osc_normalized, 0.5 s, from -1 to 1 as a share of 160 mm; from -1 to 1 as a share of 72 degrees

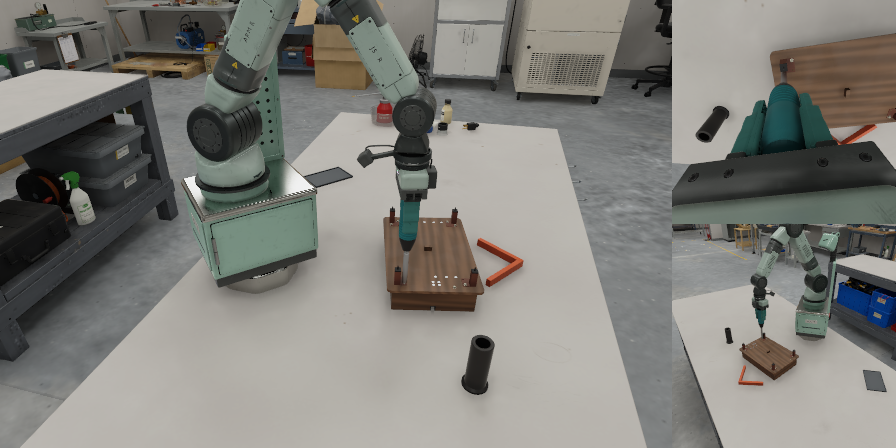R 290 237 224, 1 1 -100, -88 47 -1, 36. Camera 920 -245 697, -76 39 -52, 46 89 -2

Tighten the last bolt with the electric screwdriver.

[0.003, -0.001, -0.005, 0.000, 0.000, 0.000, 1.00]
